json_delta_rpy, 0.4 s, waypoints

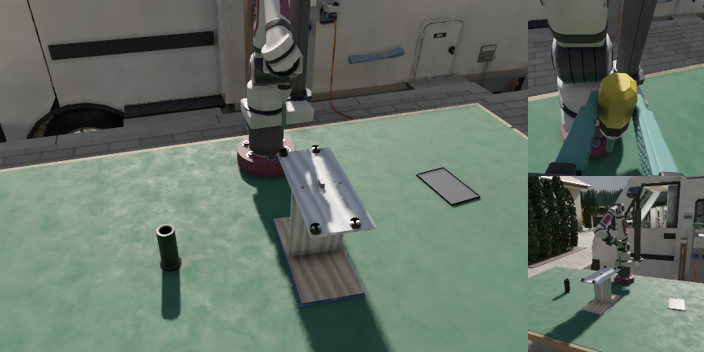R 110 15 319, -80 30 -52, 35 94 1, 33. Camera 1079 -308 745, -78 22 -58, 27 96 0

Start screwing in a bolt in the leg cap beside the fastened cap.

{"arm": {"position": {"x": 1.0, "y": 6.1, "z": 0.6}, "rotation": {"roll": -0.3, "pitch": 0.0, "yaw": -25.0}, "grip": 0.00}}
